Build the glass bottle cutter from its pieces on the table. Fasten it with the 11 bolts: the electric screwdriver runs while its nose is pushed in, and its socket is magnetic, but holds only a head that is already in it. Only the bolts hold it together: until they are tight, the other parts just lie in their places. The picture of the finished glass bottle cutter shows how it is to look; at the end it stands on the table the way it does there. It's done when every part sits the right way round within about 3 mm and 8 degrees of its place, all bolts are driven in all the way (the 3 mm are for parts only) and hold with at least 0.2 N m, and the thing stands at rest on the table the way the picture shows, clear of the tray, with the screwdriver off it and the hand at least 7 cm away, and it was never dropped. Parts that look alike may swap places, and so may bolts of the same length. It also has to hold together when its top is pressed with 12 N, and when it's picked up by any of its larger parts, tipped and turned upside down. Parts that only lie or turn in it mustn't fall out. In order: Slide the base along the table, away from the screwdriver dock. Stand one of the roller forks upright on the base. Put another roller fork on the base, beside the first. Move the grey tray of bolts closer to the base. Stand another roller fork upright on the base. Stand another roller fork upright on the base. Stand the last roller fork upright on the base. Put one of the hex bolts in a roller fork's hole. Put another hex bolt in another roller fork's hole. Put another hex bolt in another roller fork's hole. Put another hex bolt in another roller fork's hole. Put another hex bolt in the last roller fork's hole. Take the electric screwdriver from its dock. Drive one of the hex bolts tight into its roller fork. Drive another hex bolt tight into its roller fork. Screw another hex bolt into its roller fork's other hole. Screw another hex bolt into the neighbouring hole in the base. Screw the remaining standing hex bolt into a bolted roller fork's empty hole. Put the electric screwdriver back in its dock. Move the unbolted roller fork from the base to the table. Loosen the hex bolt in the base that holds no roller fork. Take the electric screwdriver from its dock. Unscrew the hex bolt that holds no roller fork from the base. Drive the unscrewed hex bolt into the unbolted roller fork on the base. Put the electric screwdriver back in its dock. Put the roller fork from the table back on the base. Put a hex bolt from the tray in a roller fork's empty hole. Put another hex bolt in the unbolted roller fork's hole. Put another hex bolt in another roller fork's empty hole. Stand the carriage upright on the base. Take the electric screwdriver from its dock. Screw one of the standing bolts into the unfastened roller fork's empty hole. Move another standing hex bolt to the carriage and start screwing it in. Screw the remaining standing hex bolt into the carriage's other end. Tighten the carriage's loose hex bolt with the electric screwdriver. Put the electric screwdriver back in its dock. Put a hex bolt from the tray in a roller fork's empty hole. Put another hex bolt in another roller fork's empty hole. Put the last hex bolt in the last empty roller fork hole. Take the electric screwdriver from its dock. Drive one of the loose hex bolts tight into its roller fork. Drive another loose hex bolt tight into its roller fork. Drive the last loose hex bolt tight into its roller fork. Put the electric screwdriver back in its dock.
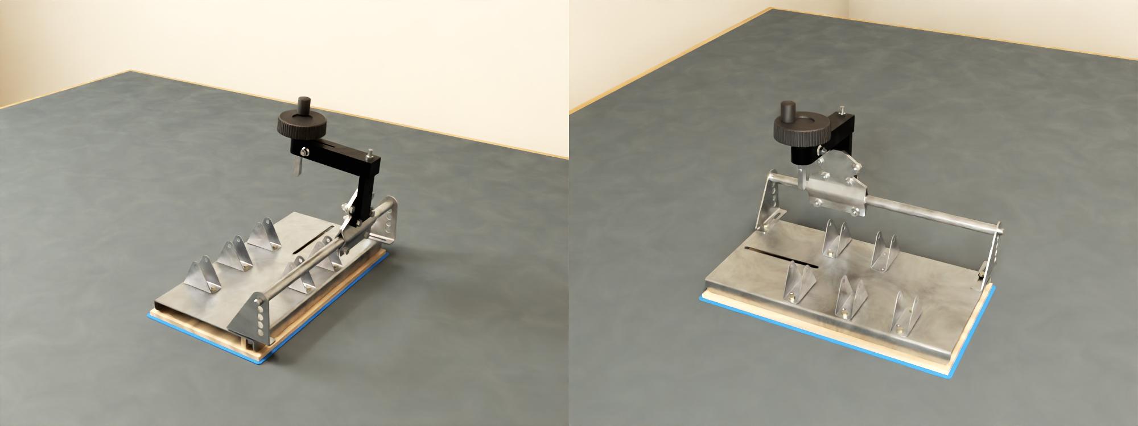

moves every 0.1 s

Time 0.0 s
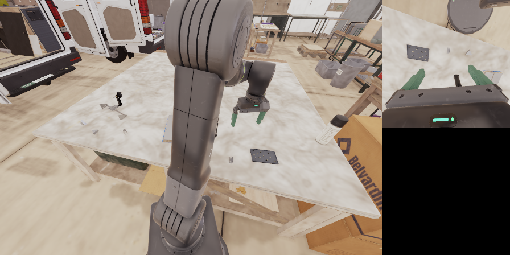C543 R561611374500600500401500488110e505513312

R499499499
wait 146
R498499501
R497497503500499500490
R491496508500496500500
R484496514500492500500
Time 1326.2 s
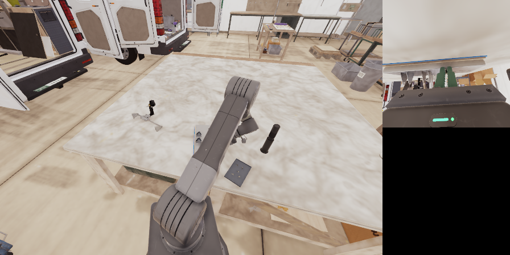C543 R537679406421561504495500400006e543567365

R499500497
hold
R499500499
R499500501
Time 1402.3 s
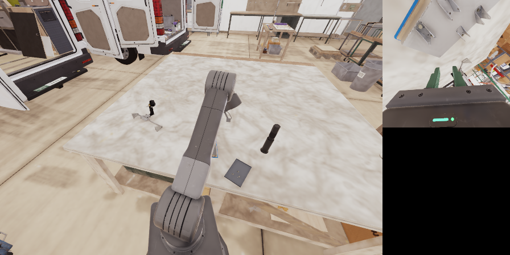C543 R519661444427567512447454429031e525563372

R471485511483520502500
R470486512483520502500
R470489512483520502500
R469491512484520503500
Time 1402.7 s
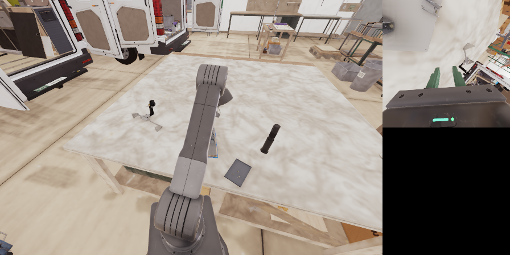C543 R506656449429569516431438461031e516558372

R470494512484521503500
R471496512484521504500
R471497513485520504500
R472497513485520505500
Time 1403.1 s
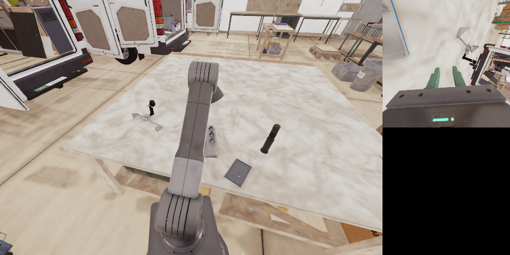C543 R496654454431569521429430494031e509556372

R471497512485520505500
R470497511485521506500
R469496512485521506500
R468496512485520506500
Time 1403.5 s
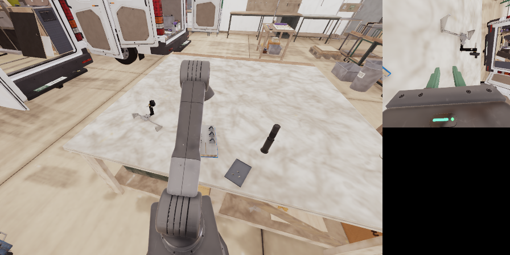C543 R481653460433569527440428535031e502555373

R469496512485520507500
R471497512486520507500
R471499512486520508500
R470500511486520508500
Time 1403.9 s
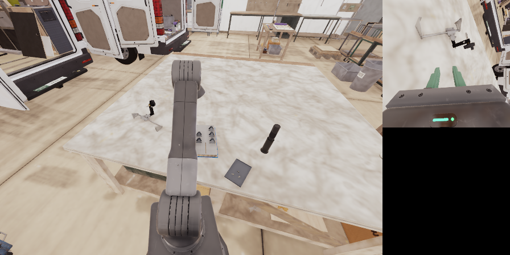C543 R469653466434568531462434565031e494555373

R471502510486520509500
R471504510486519509500
R471508510486519509500
R470509510486519509500
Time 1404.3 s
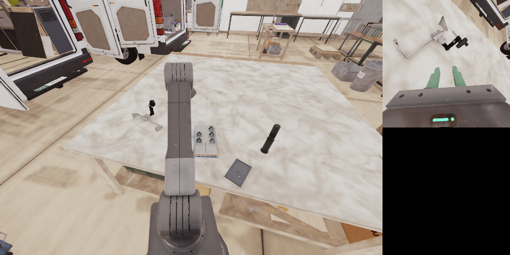C543 R457654473436567537494447585031e487557377

R469510510487519510500
R470509511487519510500
R470510511487518511500
R470510511487518511500
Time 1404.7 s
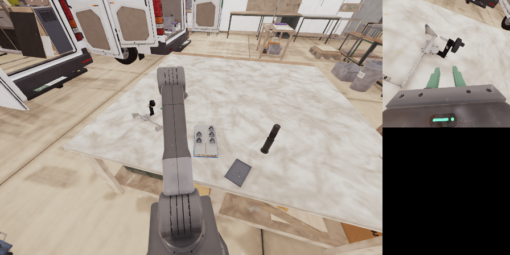C543 R444658478436565542525466591031e480561380

R471511511487518511500
R471511512487517511500
R473512511489516510500
R475512509491513509500
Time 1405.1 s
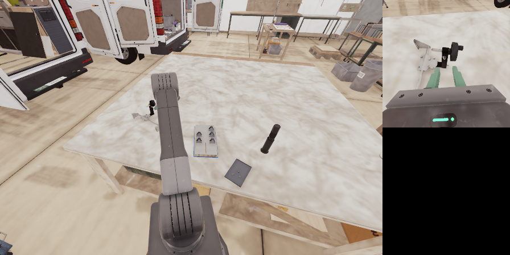C543 R433663483437563545548486587031e473568382

R480511508494509507500
R485511508497505504500
R490510506498503502500
R493507503
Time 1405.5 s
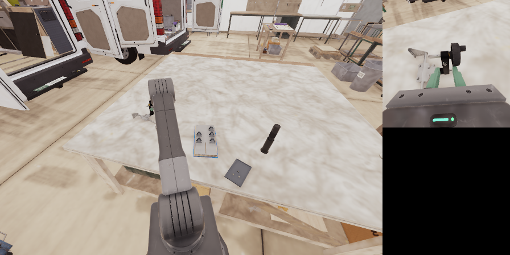C543 R425668488437561548560498580031e468575385

hold
R500499500
hold
hold
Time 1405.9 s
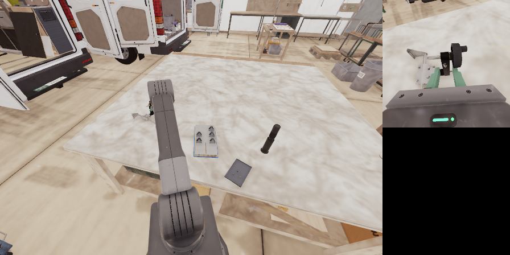C543 R424669488437561548560498580031e468576385

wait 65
R500500499
R499502500500499500500
R498504501
R495506502500498500500
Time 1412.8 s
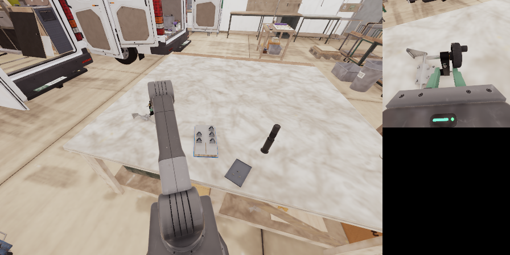C543 R424670489437561547559498581031e468577386

R493508503
R491509505
R491508506
R492507505
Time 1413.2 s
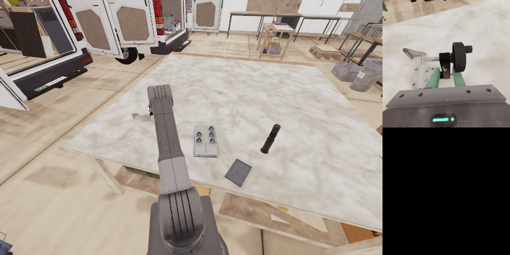C543 R421674491436561546558499582031e466583387

R494506504
R496504502
R498501501
hold
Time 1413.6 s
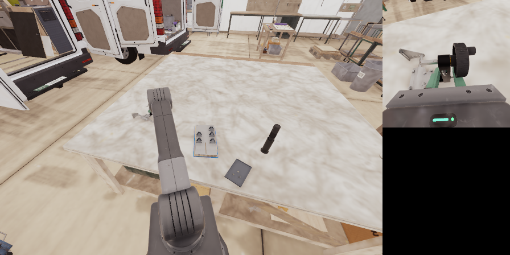C543 R418676492436561546558498582031e465586388

hold
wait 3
R501499500500500500469
hold
hold
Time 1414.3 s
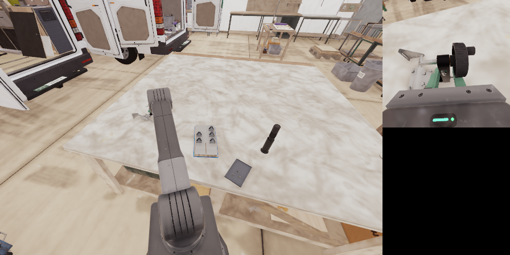C543 R418677493436561546558499582031e465587388

hold
hold
hold
R500499499501500500500
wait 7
R501497499
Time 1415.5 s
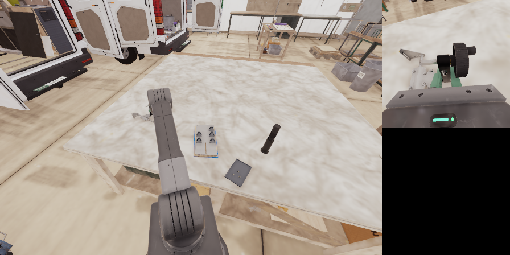C543 R418677493436561545557500582018e465587388

R501494499
R501488497501499500500
R502481492501496500500
R505475484500490500500
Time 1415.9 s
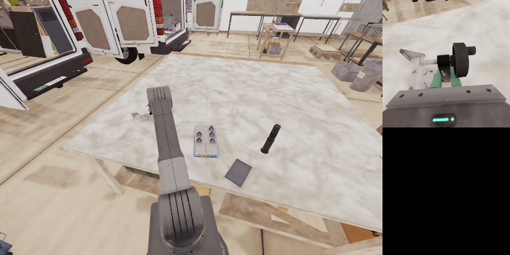C543 R418674492435561545556499583018e466583387

R507475472499483501500
R510478462499477501500
R512481456500473500500
R513483454500471500500
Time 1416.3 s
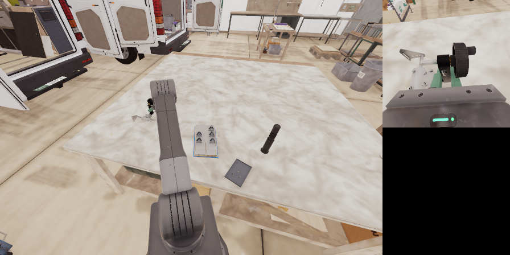C543 R422665477425562523527498596018e471575385

R514486453499470501500
R515489452499470501500
R516491452499470500500
R516492451499470500500
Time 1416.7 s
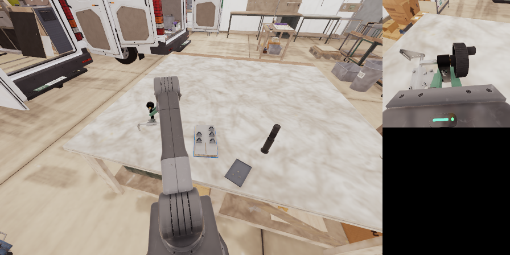C543 R427661457422562489484498599018e475572384

R516493451499471500500
R517494451499471500500
R517495452499471500500
R518496452499470500500
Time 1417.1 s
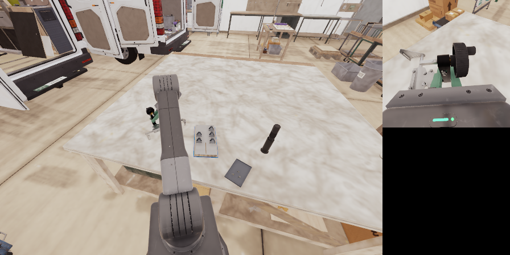C543 R434659436434562458445498583018e474570383

R518497451499470500500
R518498451500471500500
R519499452500471500500
R520501453499470499500
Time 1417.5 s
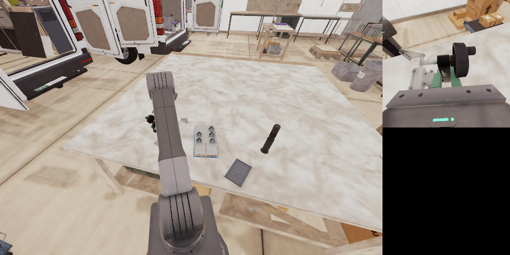C543 R441659416457562434415496553018e469565380

R519505455499470499500
R518508457499471499500
R519508460499471499500
R518509465500473499500
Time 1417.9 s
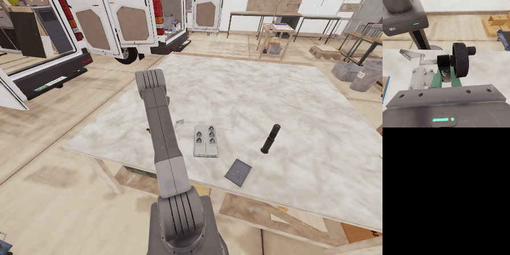C543 R448662398488561422401497513018e461562376

R516513472500479499500
R512516480500485499500
R507518488500492499500
R502516494500497499500
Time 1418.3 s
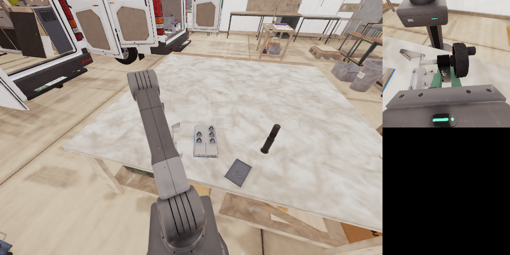C543 R453669390506561421401497489018e455563375

R501512497
R501506498
hold
hold
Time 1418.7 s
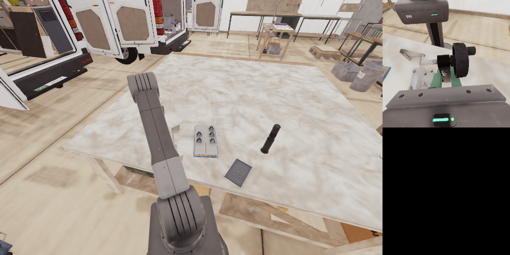C543 R453673389507561421401497489018e455565376

hold
R500498500500500499500
hold
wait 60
R501500500
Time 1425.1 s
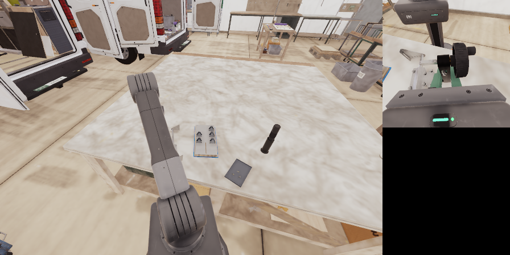C543 R452673389507561421401497489018e455565376

R502501500
R502502501500500498500
R502503501
R501504500
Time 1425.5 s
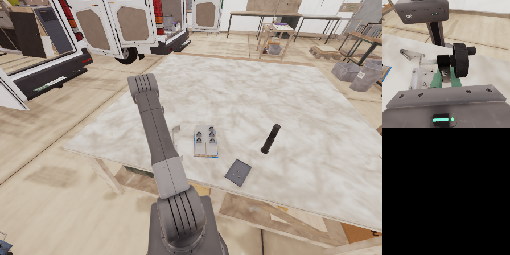C543 R453675389508561421401499489018e454567377

R500503499501499499500
R500502499
R501501499
hold
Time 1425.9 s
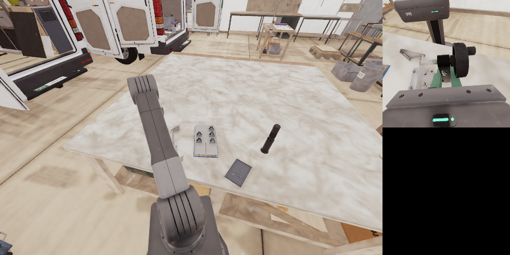C543 R453676389509561422401500488018e454568377

R501500500
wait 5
R501500499500500500515
R501501499500500501513
hold
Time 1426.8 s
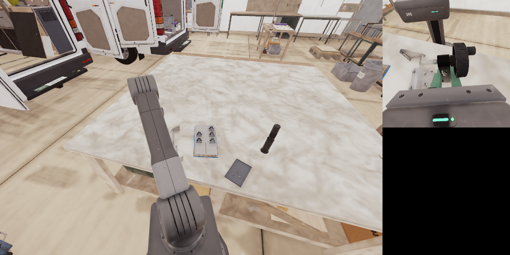C543 R453676389509561421401500488018e454568377

hold
hold
R501498500
R501496503
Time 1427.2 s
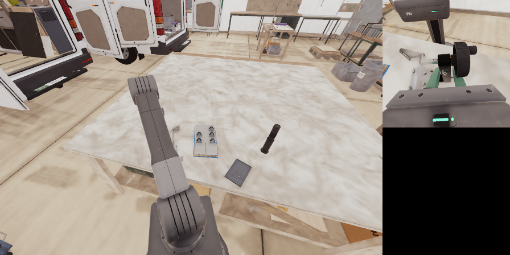C543 R453677389509561421401499488031e454568377

R500494506
R499492509
R500489511
R500488512
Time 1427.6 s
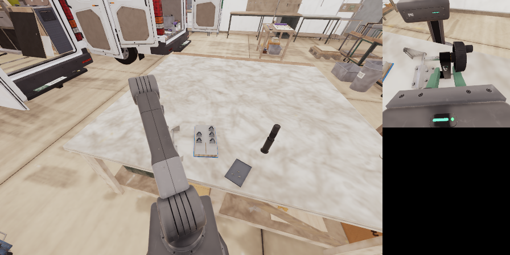C543 R453674393509561421401499488031e455568377

R500490510
R499493507
R500496504
hold
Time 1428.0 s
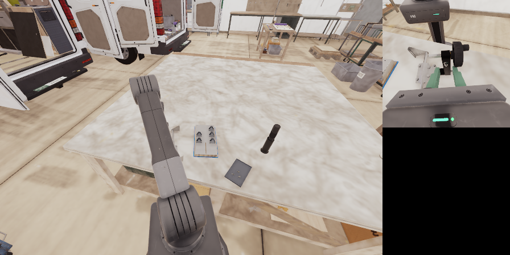C543 R453671397509561421401499488031e455568378

hold
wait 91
R500499500
R499497503
R498493507
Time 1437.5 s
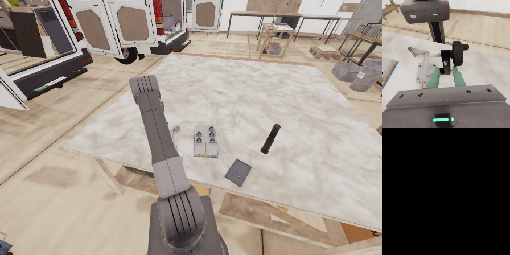C543 R452670398509561421401499488031e455569378

R497488513501499500500
R496484518501497500504
R493482516503491501500
R490482512505484502500
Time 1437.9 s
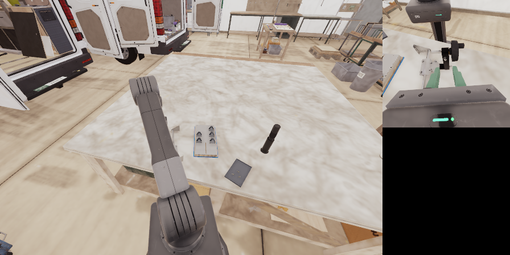C543 R450664404513563423402499482035e454569377

R487482505506477502500
R485485500506471502500
R484490496504468502500
R484494493501467500500
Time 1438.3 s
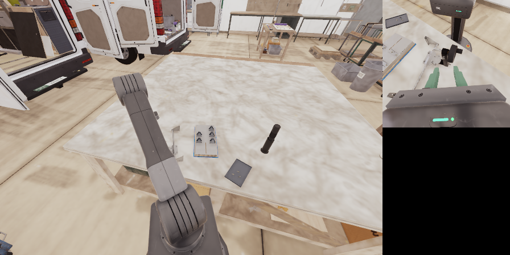C543 R445658406535569437413499450035e443563369

R486499491498468496500
R487502489495470493500
R488506488493473490500
R489509488493475488500
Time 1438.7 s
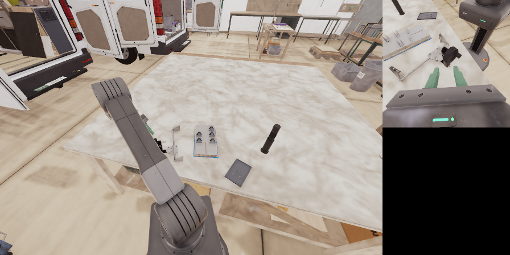C543 R438659402568561459448500415035e430566362

R492510487494477486500
R495510487496477485500
R499511486497477485500
R502511485498478485500
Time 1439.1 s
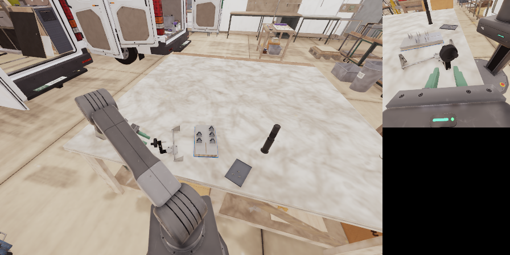C543 R435663397587544479476500403035e418573355

R504510487499479485500
R507509488500481487500
R511508491500486490500
R516506494500491494500
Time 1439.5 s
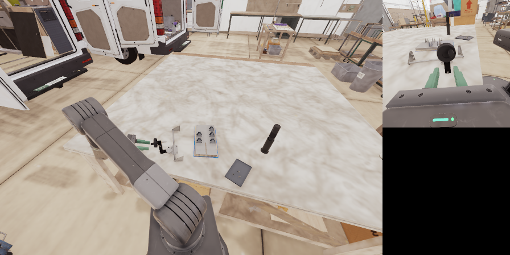C543 R437668392597523507507500400035e410577349

R519505499500496497500
R519503501
R515503501
R509501500
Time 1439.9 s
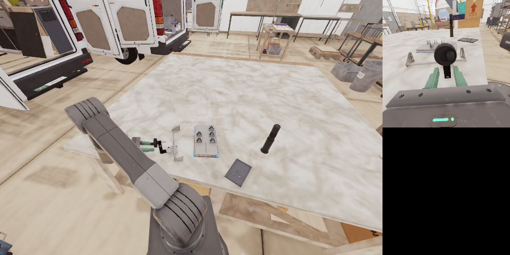C543 R444670392597520511511500401035e411577351

R504500499
hold
hold
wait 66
R503500500
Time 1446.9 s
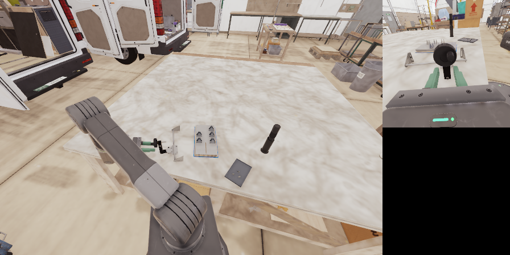C543 R445670392597520511511500401035e412577352

R506500500
R511500500500499501500
R515501500
R517502500
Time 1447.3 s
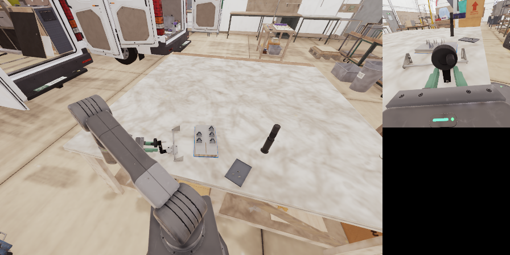C543 R450671392597521511512500401035e413576353

R517502501
R515501501
R514501501
R510501501
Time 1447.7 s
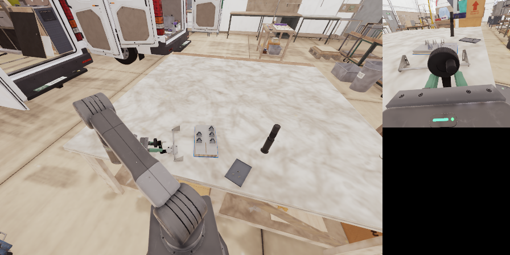C543 R456672393597521511512500401035e416575355

R506502500
hold
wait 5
R501499500500500500465
hold
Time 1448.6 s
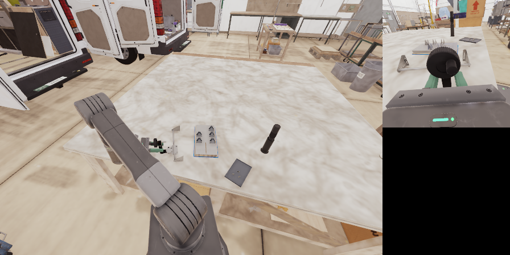C543 R457672393597521512512500401035e416576356

hold
hold
hold
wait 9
R501496499
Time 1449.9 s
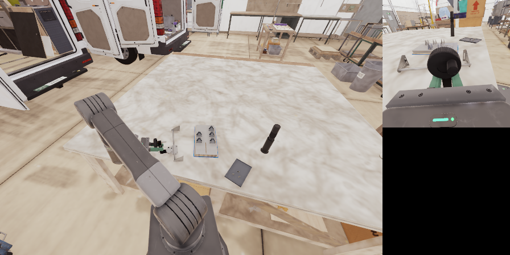C543 R457672393597521512512500401022e416576356

R500492499
R502485500500500501500
R504480501501500502500
R508479501500501505500
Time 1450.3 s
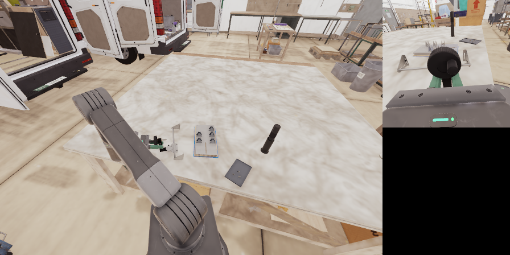C543 R458667393596524511512500401022e419570355

R512480501499501508500
R516482502499502511500
R518485503499502513500
R519486503499502514500
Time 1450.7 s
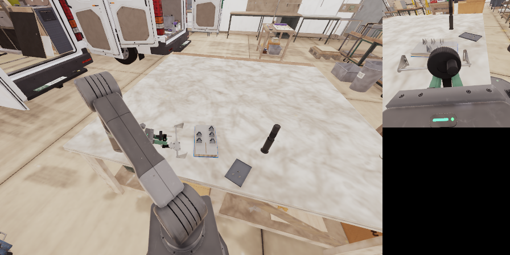C543 R464660394590542508509500400022e428556353

R519486503499502514500
R518486504499502514500
R518486504500502514500
R519485504500502514500
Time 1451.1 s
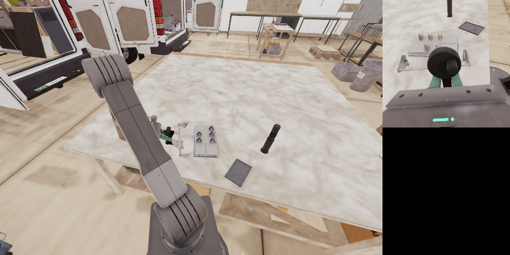C543 R472655396579561505506500400022e442543350

R519485504499502514500
R519487504499501514500
R520489504500501514500
R520488503500502513500
